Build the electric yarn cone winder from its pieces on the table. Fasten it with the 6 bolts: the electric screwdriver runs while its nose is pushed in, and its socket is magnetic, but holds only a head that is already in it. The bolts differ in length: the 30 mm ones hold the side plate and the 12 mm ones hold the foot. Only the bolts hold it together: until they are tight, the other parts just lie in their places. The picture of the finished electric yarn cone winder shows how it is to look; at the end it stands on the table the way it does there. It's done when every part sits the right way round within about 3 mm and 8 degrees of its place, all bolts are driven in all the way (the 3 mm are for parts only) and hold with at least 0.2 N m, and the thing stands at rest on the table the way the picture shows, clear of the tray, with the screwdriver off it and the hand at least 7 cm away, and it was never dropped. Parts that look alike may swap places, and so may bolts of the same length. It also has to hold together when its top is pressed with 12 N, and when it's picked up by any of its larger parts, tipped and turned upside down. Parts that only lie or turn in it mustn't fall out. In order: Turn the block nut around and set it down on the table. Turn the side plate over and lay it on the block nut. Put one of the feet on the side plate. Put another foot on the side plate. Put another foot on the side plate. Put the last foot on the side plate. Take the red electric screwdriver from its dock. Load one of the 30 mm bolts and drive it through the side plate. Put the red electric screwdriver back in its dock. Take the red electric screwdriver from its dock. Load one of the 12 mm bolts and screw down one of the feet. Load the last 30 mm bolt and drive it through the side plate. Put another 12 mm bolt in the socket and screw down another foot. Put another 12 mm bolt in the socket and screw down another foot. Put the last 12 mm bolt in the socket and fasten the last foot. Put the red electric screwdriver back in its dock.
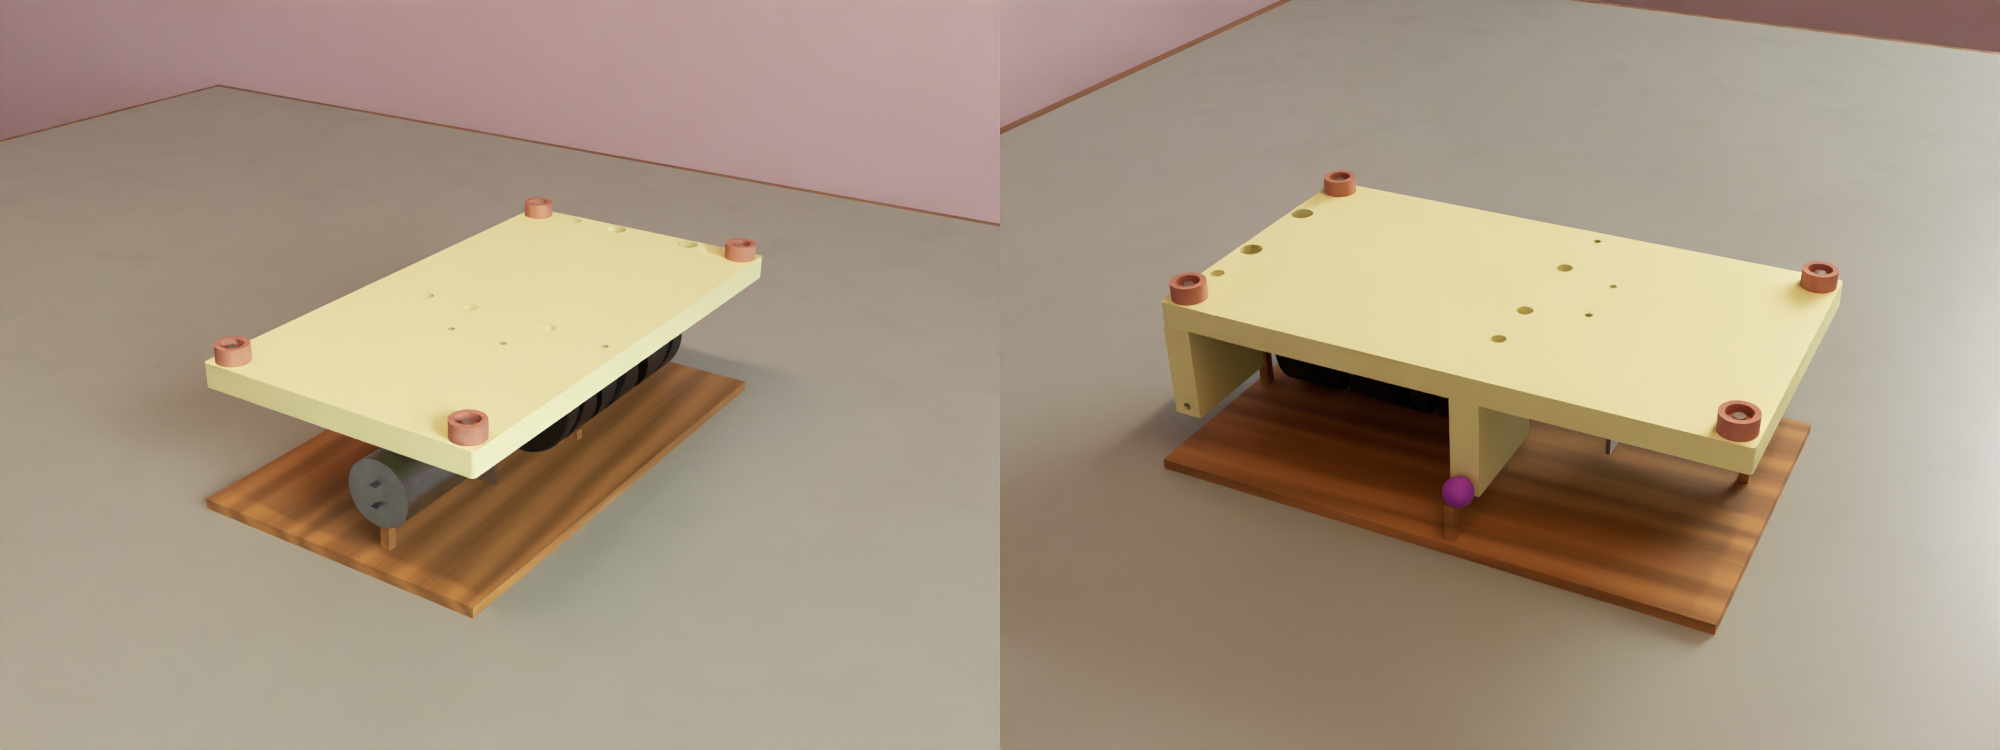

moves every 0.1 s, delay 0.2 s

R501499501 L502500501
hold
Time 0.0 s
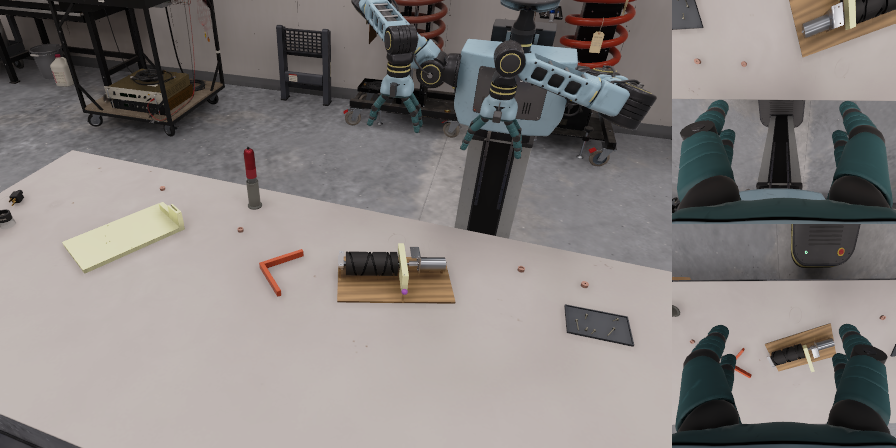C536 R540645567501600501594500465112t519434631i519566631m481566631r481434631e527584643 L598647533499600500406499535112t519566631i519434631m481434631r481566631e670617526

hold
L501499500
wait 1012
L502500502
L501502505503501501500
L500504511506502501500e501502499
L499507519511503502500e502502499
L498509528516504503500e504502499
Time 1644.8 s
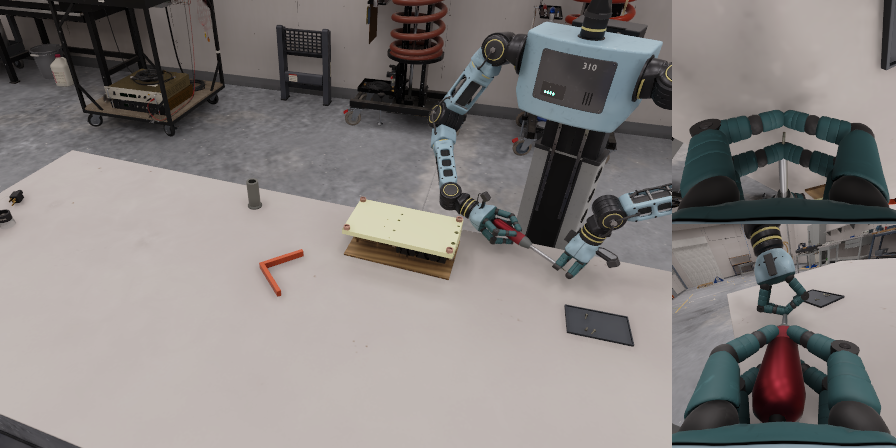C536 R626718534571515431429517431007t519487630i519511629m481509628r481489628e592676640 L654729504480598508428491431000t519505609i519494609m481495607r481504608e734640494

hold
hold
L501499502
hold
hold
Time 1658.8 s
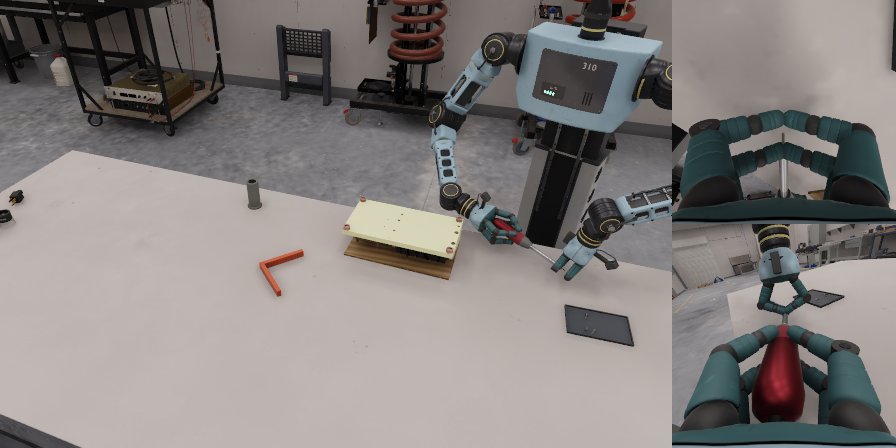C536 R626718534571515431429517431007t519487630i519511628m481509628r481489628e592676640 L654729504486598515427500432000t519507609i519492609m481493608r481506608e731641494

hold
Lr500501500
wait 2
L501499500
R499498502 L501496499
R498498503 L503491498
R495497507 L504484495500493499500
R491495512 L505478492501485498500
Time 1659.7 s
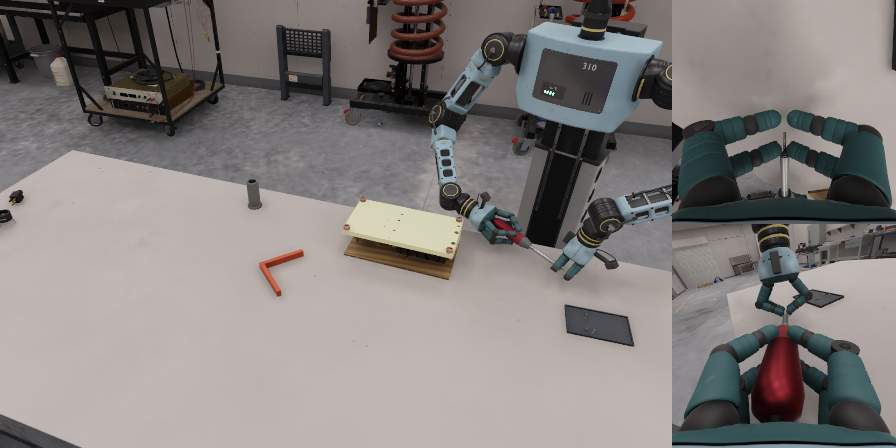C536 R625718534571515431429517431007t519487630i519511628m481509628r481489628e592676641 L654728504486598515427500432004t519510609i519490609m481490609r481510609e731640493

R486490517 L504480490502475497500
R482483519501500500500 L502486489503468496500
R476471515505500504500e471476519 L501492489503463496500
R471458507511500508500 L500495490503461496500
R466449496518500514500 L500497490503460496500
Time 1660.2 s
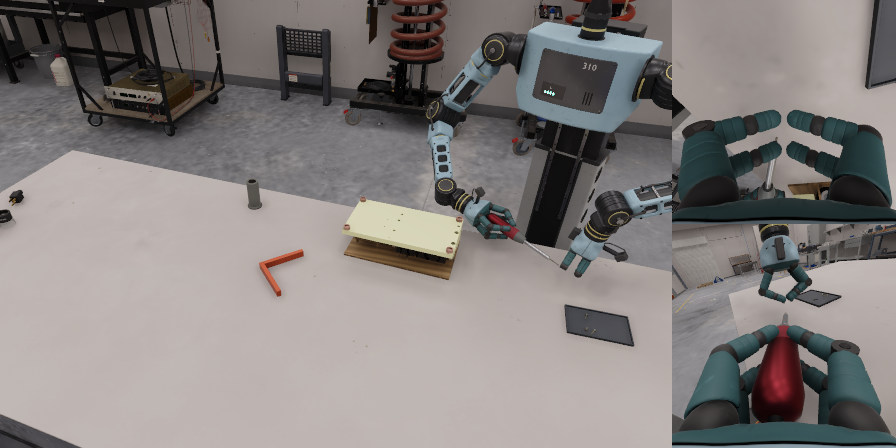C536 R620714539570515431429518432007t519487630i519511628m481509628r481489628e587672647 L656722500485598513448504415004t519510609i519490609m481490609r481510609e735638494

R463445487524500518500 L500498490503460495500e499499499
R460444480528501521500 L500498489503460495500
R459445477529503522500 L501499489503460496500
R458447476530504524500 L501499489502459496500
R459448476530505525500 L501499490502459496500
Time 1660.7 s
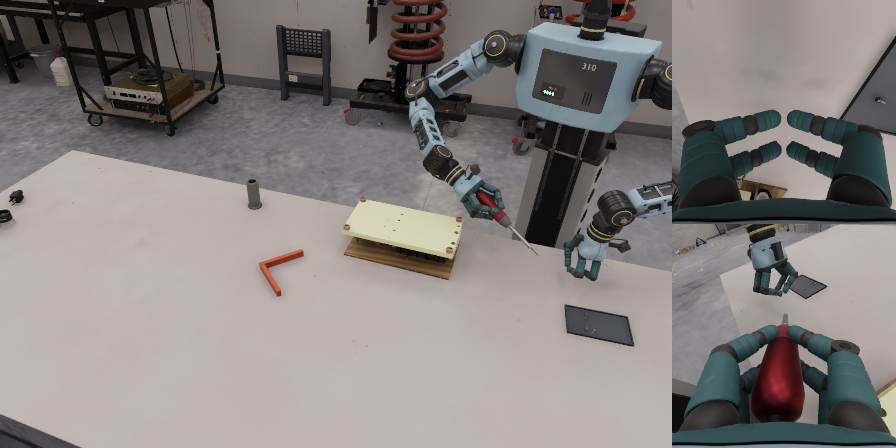C536 R607696536564549441426521436007t519488629i519511628m481509628r481489628e566652641 L656721496486599509501509400004t519510609i519490609m481490609r481510609e735638493

R460449475530505526500 L500499491503459496500
R459450474530506526500 L500499491503460497500
R461450473529506526500t499506498 L499500491503460498500
R463451472529506526500 L500500491502460498500
R466457474527505525500 L499499491502459499500
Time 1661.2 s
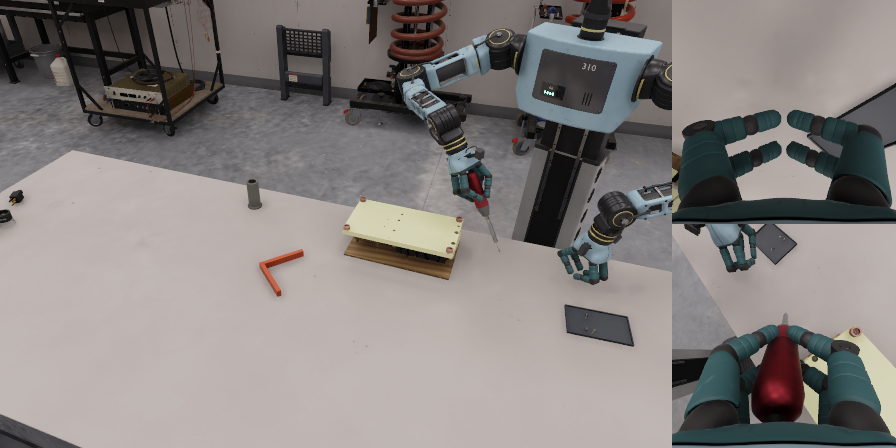C536 R590677526538586466416517449007t519488629i519510628m481509628r481489628e560636617 L656721492487599505555511417004t519510609i519490609m481490609r481510609e735639494

R471467477524504523500 L500499491502459499500
R481483485517503516500i500488495 L500499491502459500500e498501500
R491496492 L500500491502459500500
R497503498504501504500 L499500491502459501500
L499500491502460501500
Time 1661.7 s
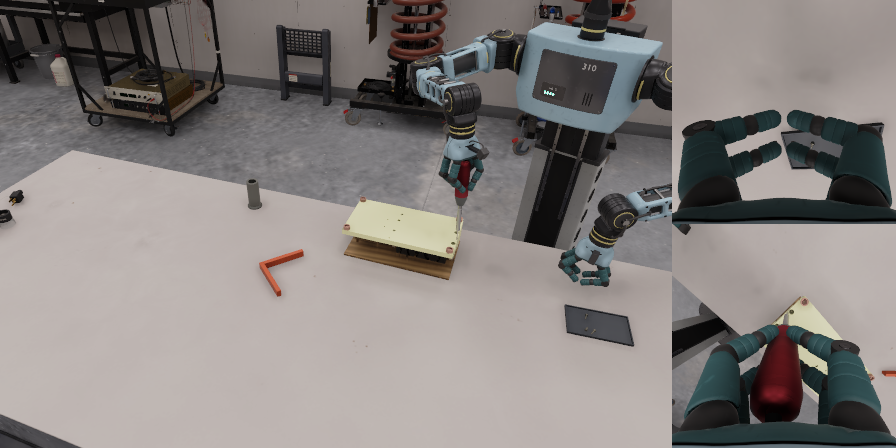C536 R577665517509599495409506458007t519487630i519510628m481508628r481489628e567622595 L656721488487599501591512460004t519510609i519490609m481490609r481510609e735640494

L500499491502460501500
Rt499507497 L501499490503460501500
L501499490502459502500
L500499490502459503500
L500500491502459503500
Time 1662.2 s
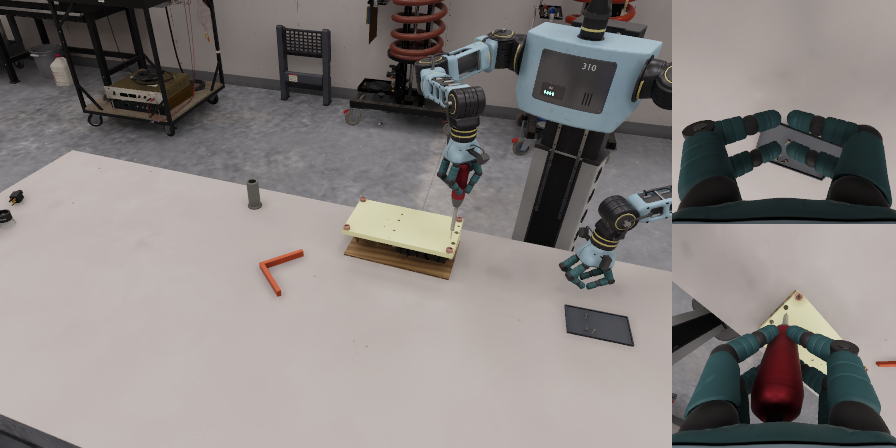C536 R576666516506600497409505459007t519487630i519510628m481508628r481489628e568622594 L655721484487599497598513514004t519510609i519490609m481490609r481510609e735641495

L499500492502459503500e497502500
L499500491502460503500
L499500491502460504500
L500499491502460504500
L500499492502459504500
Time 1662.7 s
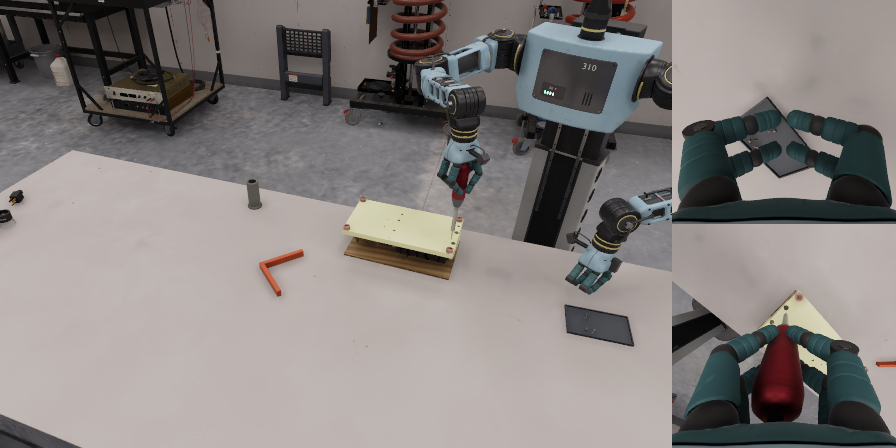C536 R576666516507600497409505459006t519488630i519510629m481508628r481489628e568622594 L655721479486599492574516565004t519510609i519490609m481490609r481510609e734642495

L500499491502459505500
L499499491502460505500
L499499490502460506500
L499499491502460507500
L500500491502460508500
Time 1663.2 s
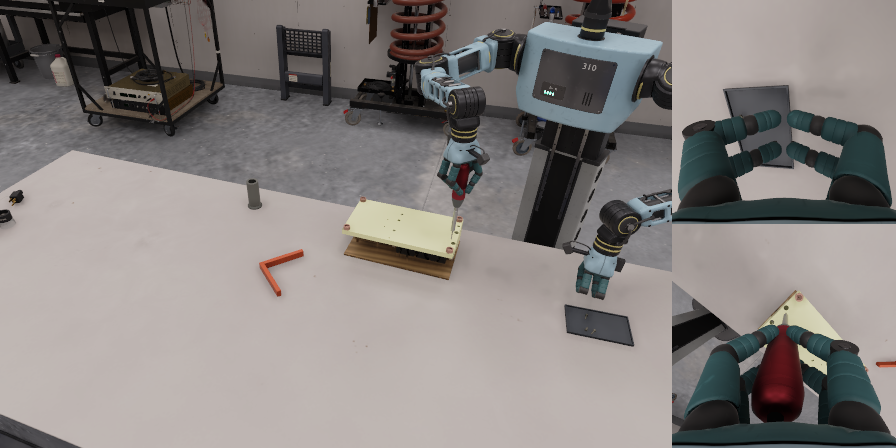C536 R576666516507600497409505459006t519488630i519510629m481508628r481489628e568622594 L654721475486598487527516595004t519510609i519490609m481490609r481510609e734644496

L500501491502460508500
L500501491502460508500e498504501
L500501490502460508500
Rr500513494 L499500490502460508500
L499501490502460508500
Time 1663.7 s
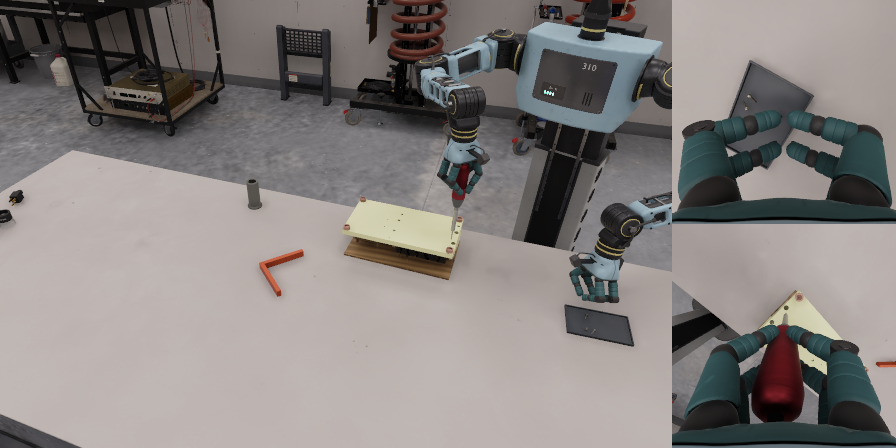C536 R576666516507600497409505459006t519488630i519510629m481508628r481489628e568622594 L654722471485597482471513595004t519510609i519490609m481490609r481510609e734646497

L499501491502460508500
L500503491502460507500
L500507491502464507500
L500513493502468506500
L501516495501478504500
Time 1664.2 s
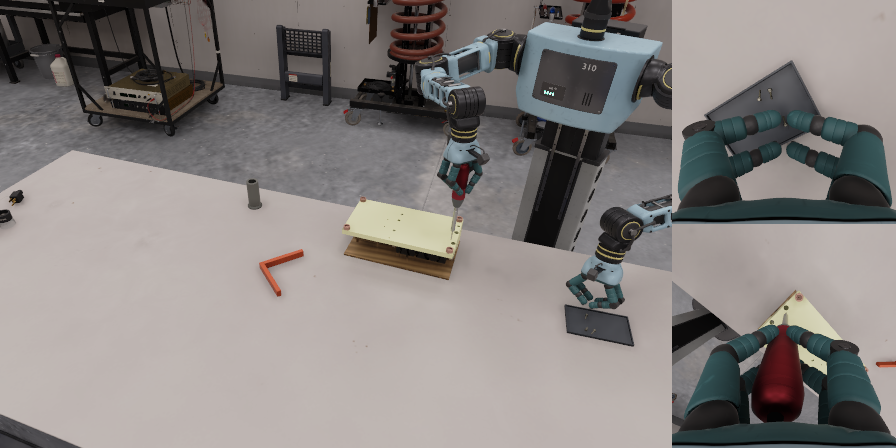C536 R576666516507600497409505459006t519488630i519510629m481508628r481489628e568622594 L654723466486596477425505566004t519510609i519490609m481490609r481510609e733650498

L501516498
L501511501
hold
hold
hold
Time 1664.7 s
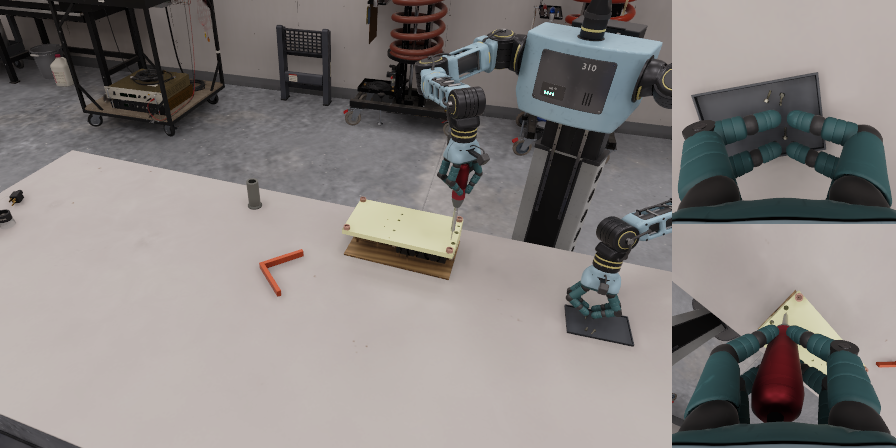C536 R576666516507600497409505459006t519488630i519510629m481508628r481489628e568622594 L654728464487596475411500546004t519510609i519490609m481490609r481510609e731653500

hold
hold
hold
hold
hold
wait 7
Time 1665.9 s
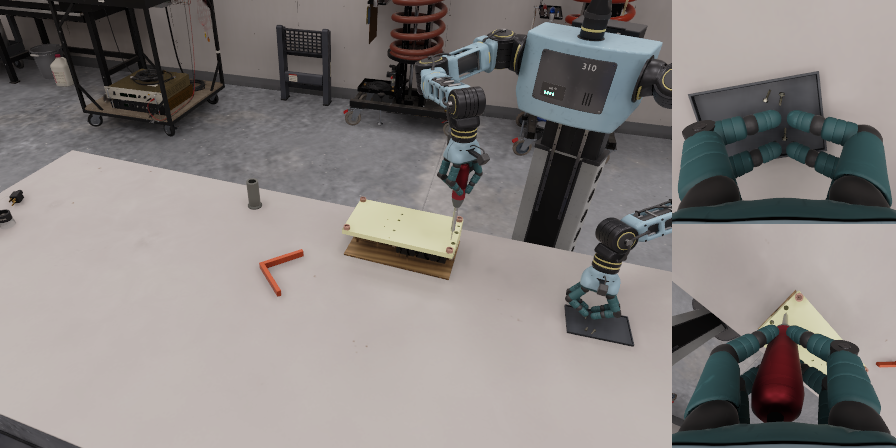C536 R576666516507600497409505459006t519488630i519510629m481508628r481489628e568622594 L654729464487596475411500546004t519510609i519490609m481490609r481510609e731653500

Ri500488494
hold
hold
hold
hold
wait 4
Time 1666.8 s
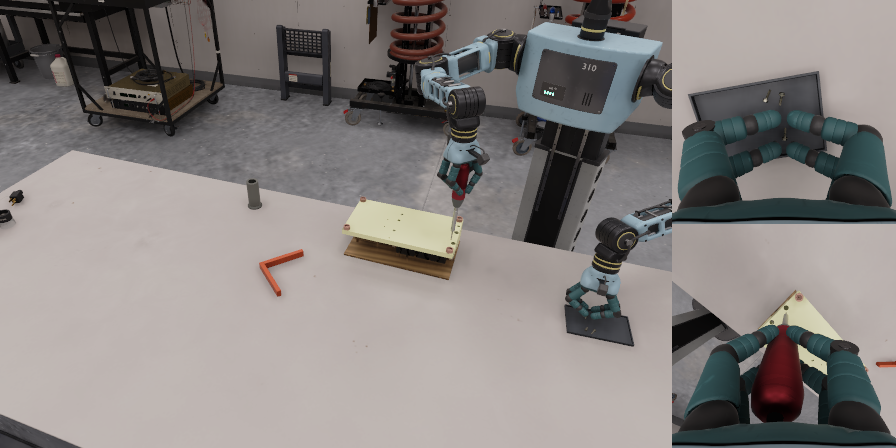C536 R576666516507600497409505459006t519487630i519510628m481508628r481489628e568622594 L654729464487596475411500546004t519510609i519490609m481490609r481510609e731653500

hold
hold
hold
hold
hold
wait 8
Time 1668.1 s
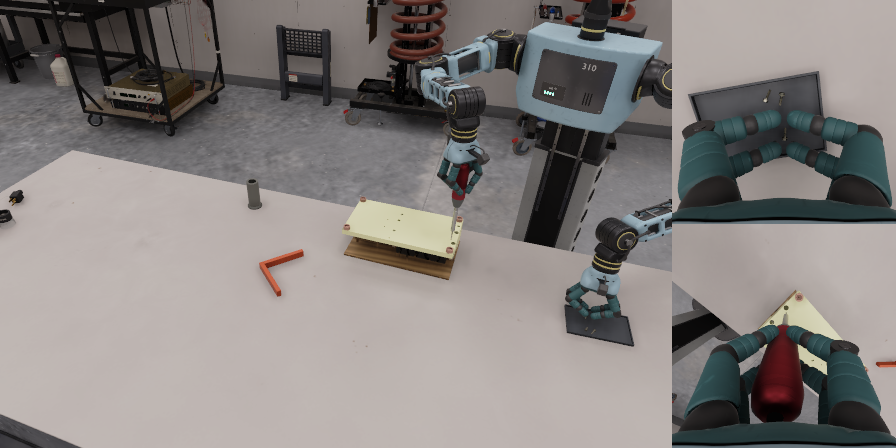C536 R576666516507600497409505459006t519487630i519510628m481508628r481489628e568622594 L654729464487596475411500546004t519510609i519490609m481490609r481510609e731653500

hold
hold
hold
hold
hold
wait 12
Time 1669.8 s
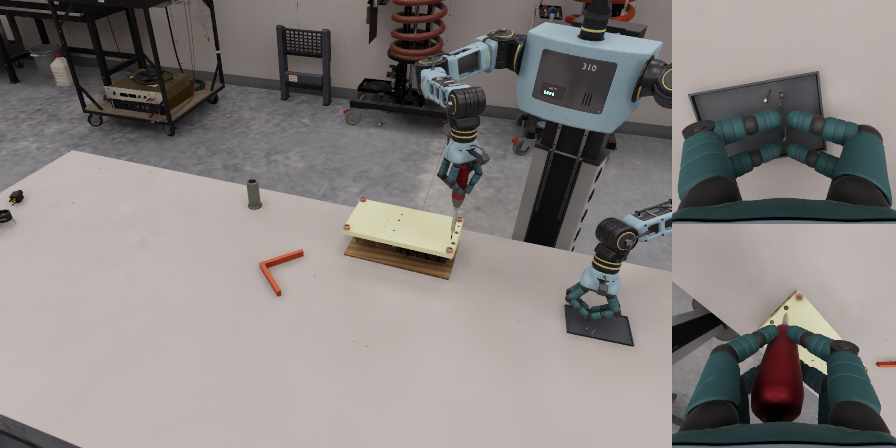C536 R576666516507600497409505459006t519487630i519510628m481508628r481489628e568622594 L654729464487596475411500546004t519510609i519490609m481490609r481510609e731653500

hold
hold
hold
hold
hold
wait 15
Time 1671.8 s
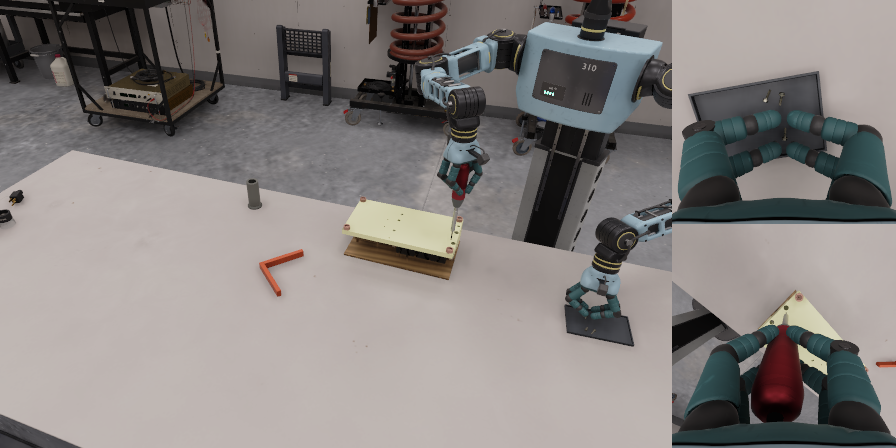C536 R576666516507600497409505459006t519487630i519510628m481508628r481489628e568622594 L654729464487596475411500546004t519510609i519490609m481490609r481510609e731653500

hold
hold
hold
hold
hold
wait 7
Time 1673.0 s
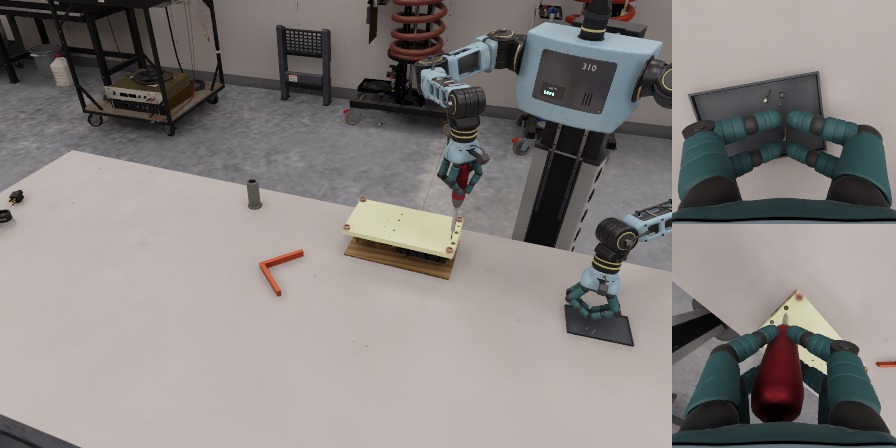C536 R576666516507600497409505459006t519487630i519510628m481508628r481489628e568622594 L654729464487596475411500546004t519510609i519490609m481490609r481510609e731653500

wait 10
R501499500
R502499498
R504501496
R505502494
R504505495
R503507498
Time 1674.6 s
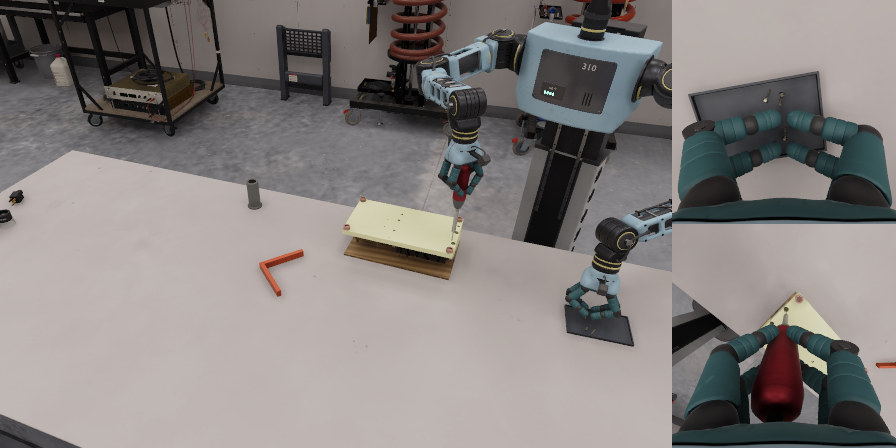C536 R577667515507600497409505459006t519487630i519510628m481508628r481489628e569623592 L654729464487596475411500546004t519510609i519490609m481490609r481510609e731653500

R501507500
R500505501 L500499501
R500503502
hold
hold
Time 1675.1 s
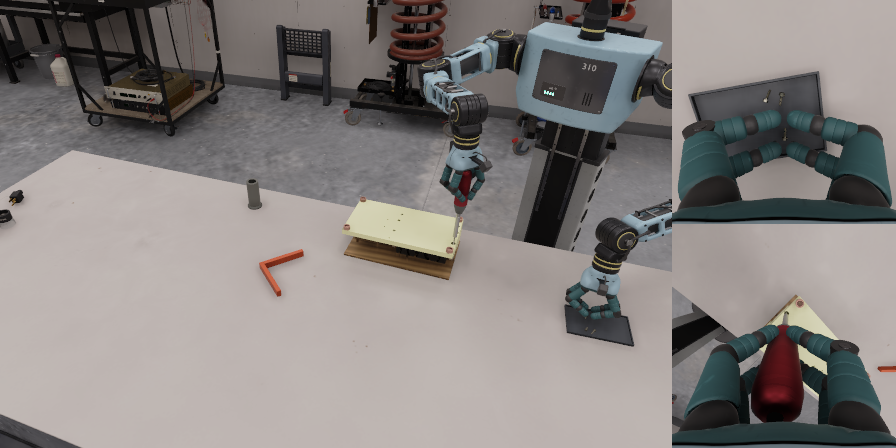C536 R578670514507600497409505459006t519487630i519510628m481508628r481489628e570624591 L654729464487596475411500546004t519510609i519490609m481490609r481510609e731653500

hold
hold
hold
hold
hold
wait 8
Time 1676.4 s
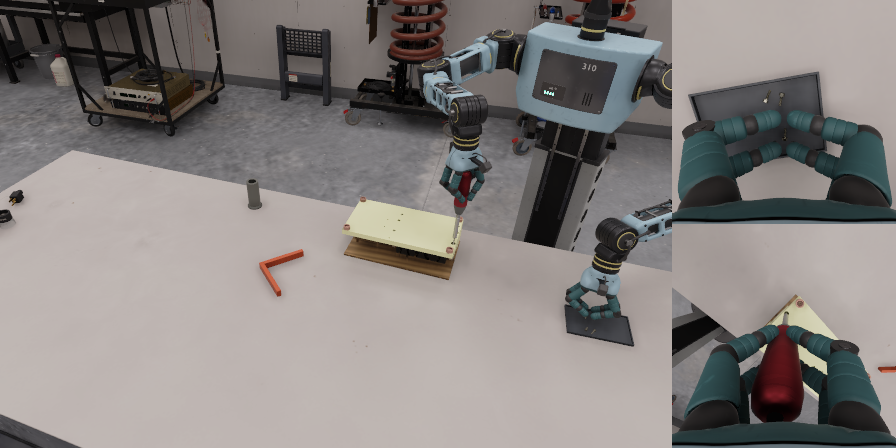C536 R578670514507600497409505459006t519487630i519510628m481508628r481489628e570624592 L654729464487596475411500546004t519510609i519490609m481490609r481510609e731653500

hold
hold
hold
hold
hold
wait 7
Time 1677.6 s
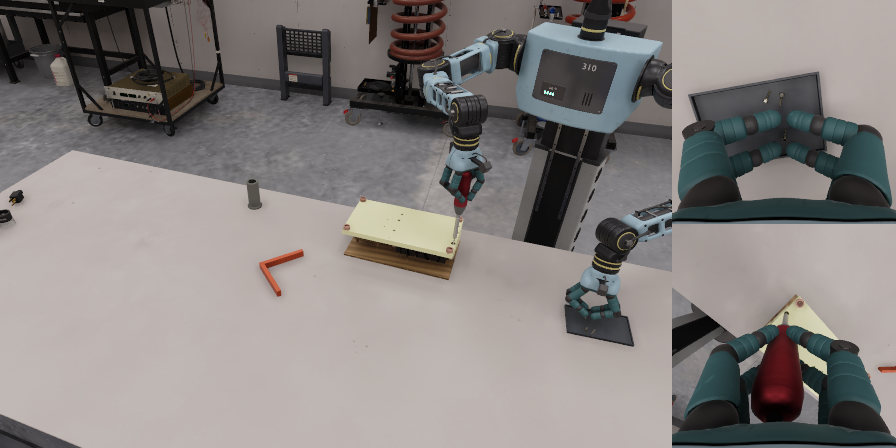C536 R578670514507600497409505459006t519487630i519510628m481508628r481489628e570624592 L654729464487596475411500546004t519510609i519490609m481490609r481510609e731653500

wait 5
Rt499508496
hold
Rr500512495
Rt499507497
hold
hold
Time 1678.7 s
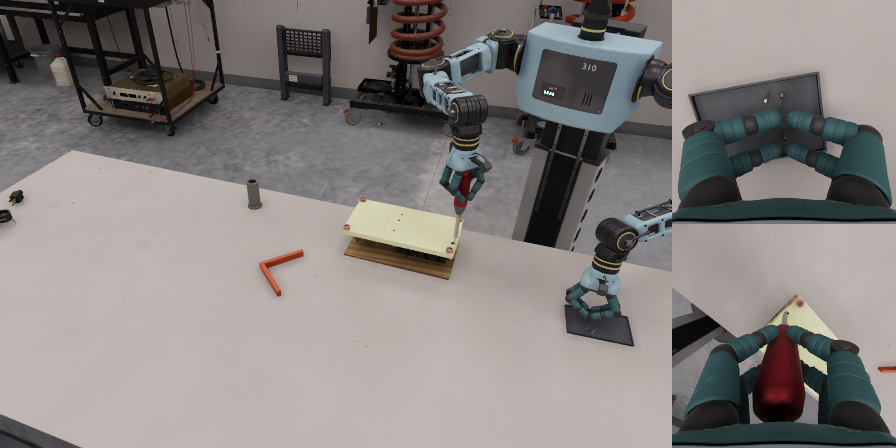C536 R578670514507600497409505459006t519488629i519510628m481508628r481489628e570624592 L654729464487596475411500546004t519510609i519490609m481490609r481510609e731653500

hold
Rr500513494
hold
hold
hold
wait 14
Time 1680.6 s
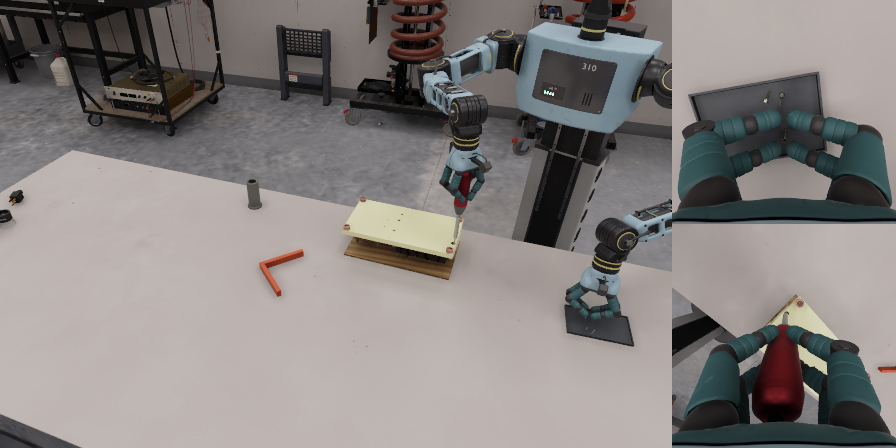C536 R578670514507600497409505459006t519488629i519510628m481508628r481489628e570624592 L654729464487596475411500546004t519510609i519490609m481490609r481510609e731653500

hold
R500499502
R499500502
R499501502
R499501502
R500501502
R500501502
R501501503
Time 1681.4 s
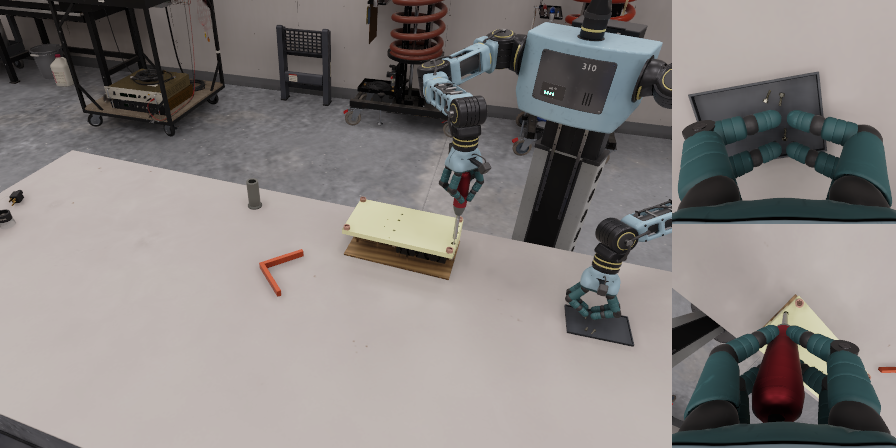C536 R577671514507600497409505459006t519488629i519510628m481508628r481489628e569624592 L654729464487596475411500546004t519510609i519490609m481490609r481510609e731653500

hold
hold
R500500502
hold
hold
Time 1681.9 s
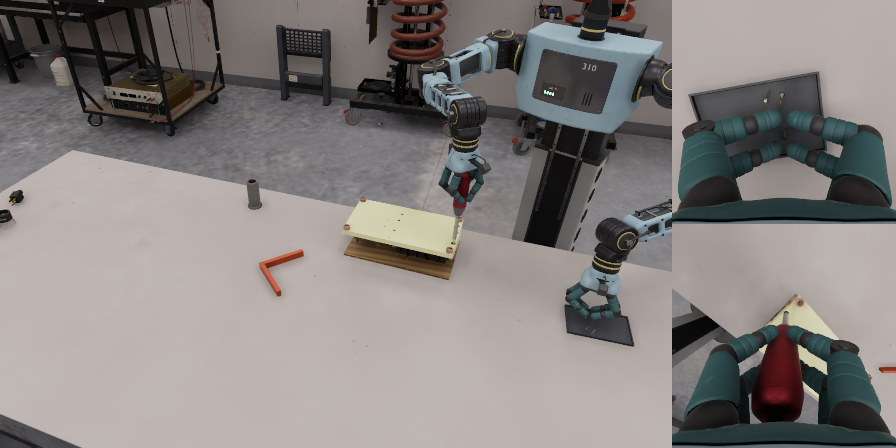C536 R578671514507600497409505459006t519488629i519510628m481508628r481489628e569625592 L654729464487596475411500546004t519510609i519490609m481490609r481510609e731653500

hold
hold
hold
hold
hold
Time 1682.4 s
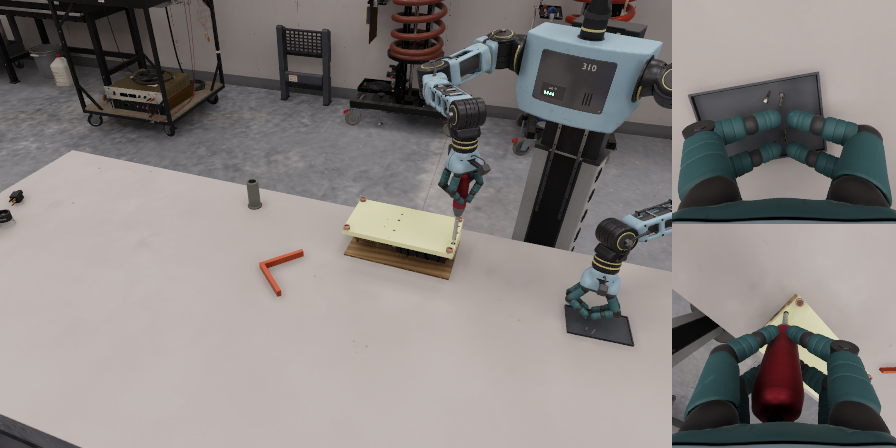C536 R577672514507600497409505459006t519488629i519510628m481508628r481489628e569625592 L654729464487596475411500546004t519510609i519490609m481490609r481510609e731653500

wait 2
R500500501
R500502502
R501505502
R501506502
R501507502
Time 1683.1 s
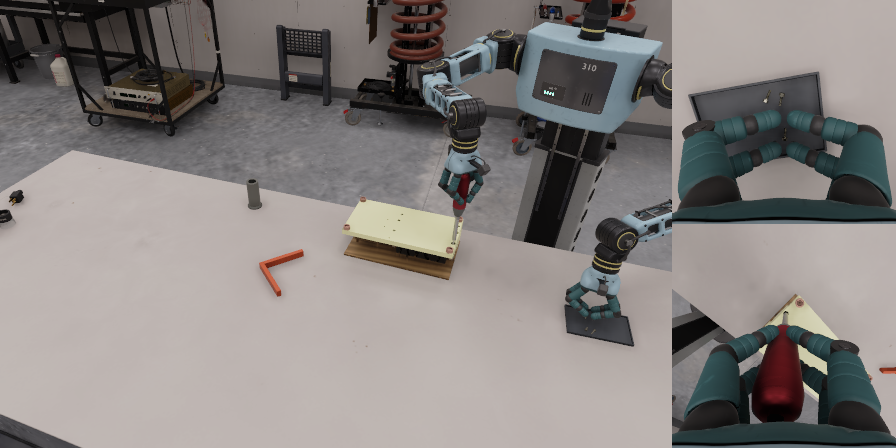C536 R577672514507600497409505459006t519488629i519510628m481508628r481489628e569625592 L654729464487596475411500546004t519510609i519490609m481490609r481510609e731653500

R500507501
R500507501
R500507501
R501508502
R501508502
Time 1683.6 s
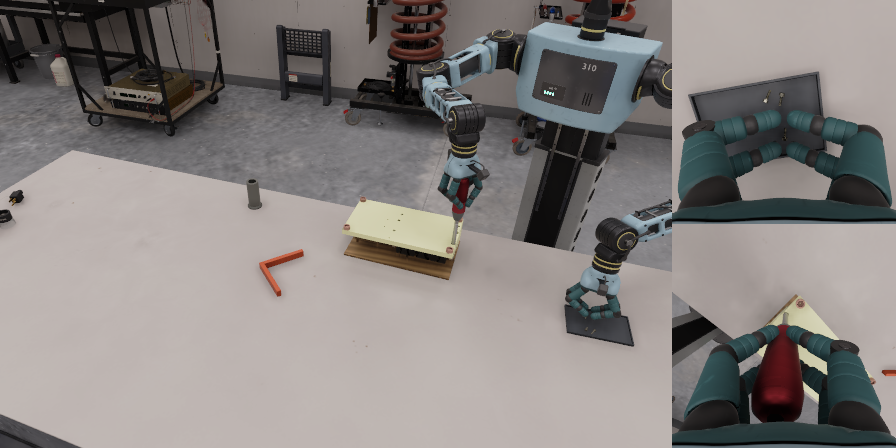C536 R577676514507600497409505459006t519488629i519510628m481508628r481489628e570627592 L654729464487596475411500546004t519510609i519490609m481490609r481510609e731653500

R500507502
R500508502i500489495m500488494
hold
R500504501
hold
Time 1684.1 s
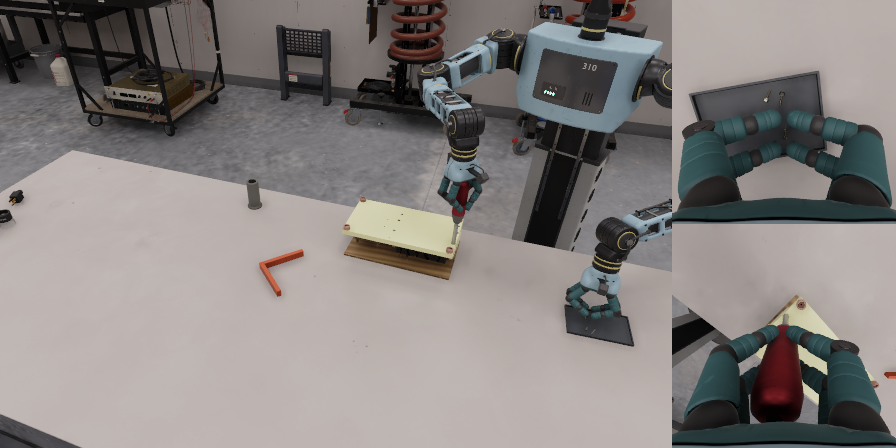C536 R578678514507600497409505459006t519488629i519510628m481508627r481489628e570628592 L654728464487596475411500546004t519510609i519490609m481490609r481510609e731653500

R500504502
hold
R499504502
R499504501
R499505501t499507498
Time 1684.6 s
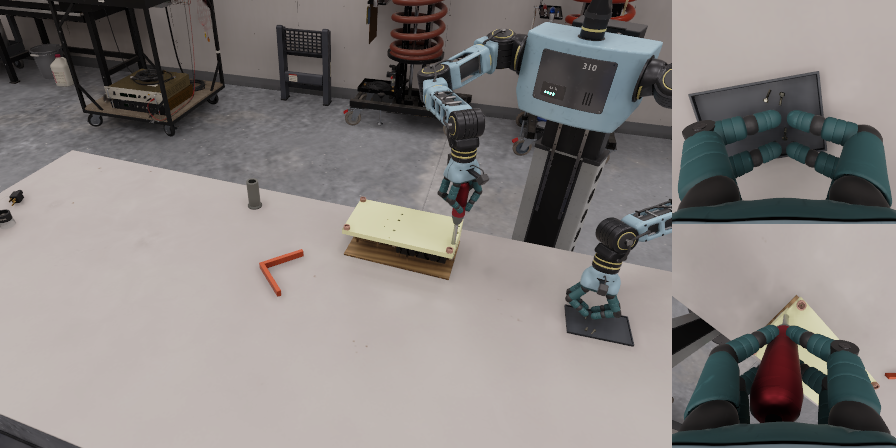C536 R578678514507600497409505459006t519488629i519510628m481508627r481490628e570628592 L654729464487596475411500546004t519510609i519490609m481490609r481510609e731653500

hold
Rr500513494
hold
hold
Rm500489494
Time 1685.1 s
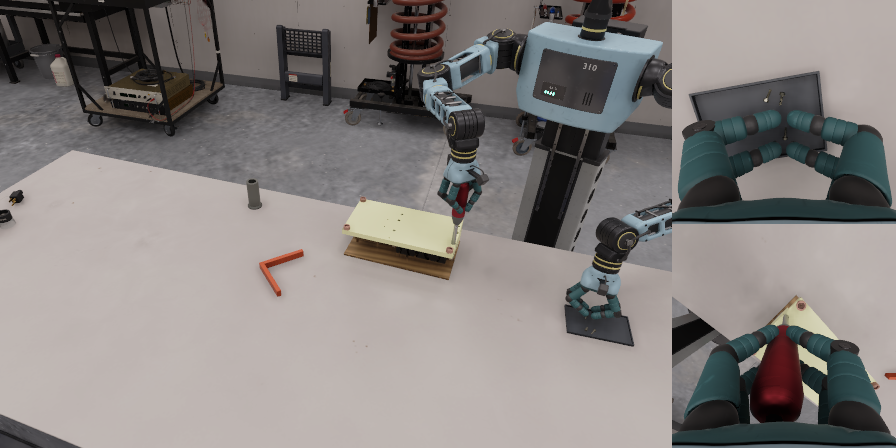C536 R578678514507600497409505459006t519487630i519510628m481508627r481490628e570628592 L654728464487596475411500546004t519510609i519490609m481490609r481510609e731653500

hold
R500505502
hold
hold
hold
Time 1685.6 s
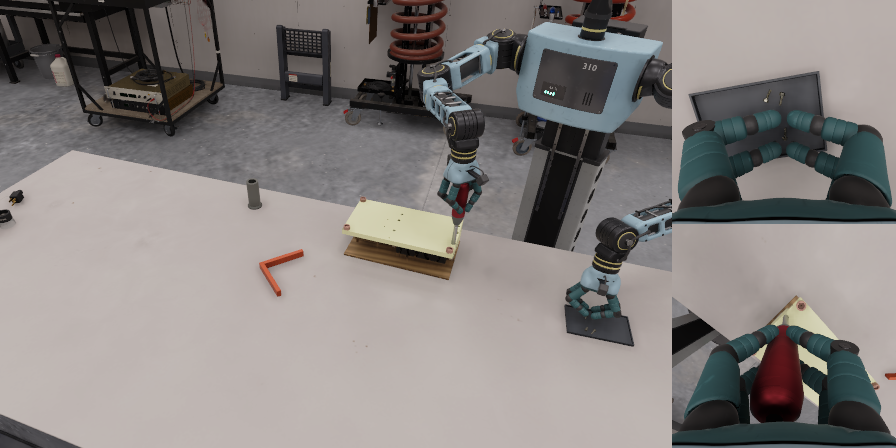C536 R578679514507600497409505458006t519487630i519510628m481508627r481490628e570628592 L654728464487596475411500546004t519510609i519490609m481490609r481510609e731653500

R499505502
Rm500489495
hold
hold
R499505502
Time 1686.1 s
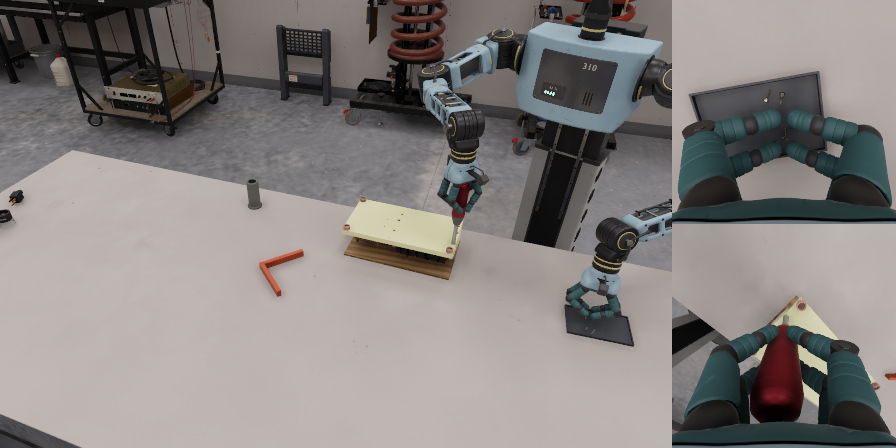C536 R578679514507600496409505458006t519487630i519510628m481508627r481490628e570628592 L654728464487596475411500546004t519510609i519490609m481490609r481510609e731653500

Rt499507497
hold
R500505502
hold
R500505502
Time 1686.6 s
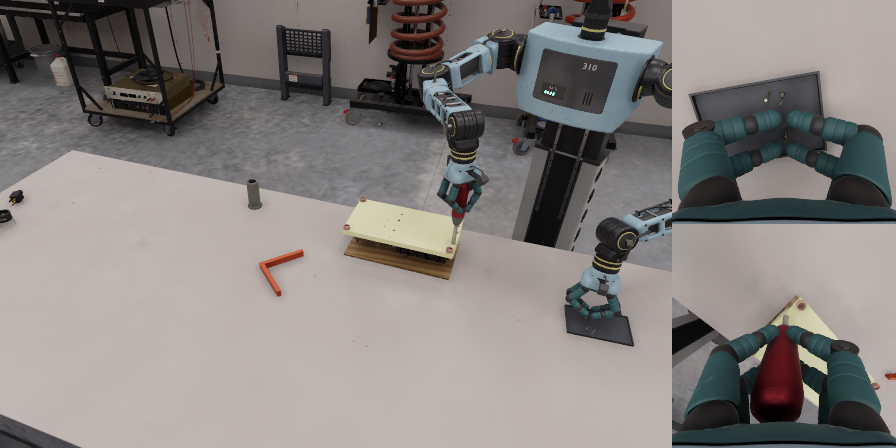C536 R578679514507600496409505459006t519488629i519510628m481508627r481490628e570628592 L654728464487596475411500546004t519510609i519490609m481490609r481510609e731653500

hold
hold
hold
R499505502
hold
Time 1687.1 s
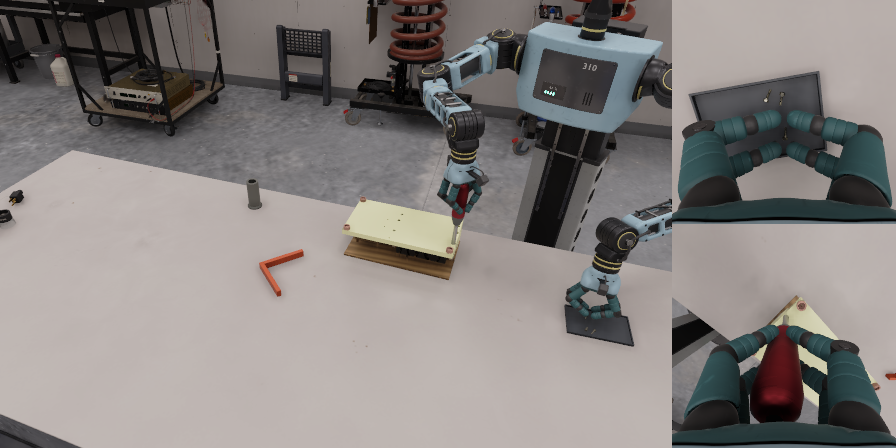C536 R578679514507600496409504459006t519488629i519510628m481508627r481490628e570629592 L654728464487596475411500546004t519510609i519490609m481490609r481510609e731653500

hold
R500505502
hold
R500505502
hold
